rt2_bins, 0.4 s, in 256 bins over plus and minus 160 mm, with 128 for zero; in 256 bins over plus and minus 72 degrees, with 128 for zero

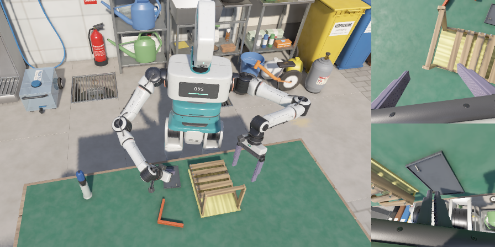R 362 -117 52, -58 40 -71, -48 -87 -10, 6. L 489 234 280, 29 -12 -95, -77 -62 -16, 116. Base. Camera 1306 -53 1395, -71 0 -71, -5 100 4

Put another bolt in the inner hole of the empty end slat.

0 150 152 140 151 94 154 255 128 128 128 128 128 128 24 128 128 128
